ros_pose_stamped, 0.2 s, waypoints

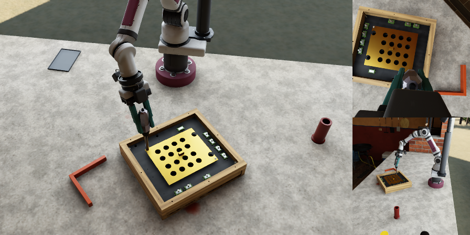R 459 -23 175, 24 25 -94, 70 -71 -1, 29. Camera 1135 170 966, -67 -10 -73, -15 99 0
pose: {position: {x: 0.4592, y: -0.0234, z: 0.1755}, orientation: {x: -0.910, y: -0.374, z: -0.162, w: 0.071}}
gripper: {position: 0.0292}

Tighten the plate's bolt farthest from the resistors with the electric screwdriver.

pose: {position: {x: 0.4593, y: -0.0235, z: 0.1702}, orientation: {x: -0.912, y: -0.373, z: -0.157, w: 0.067}}
gripper: {position: 0.0000}
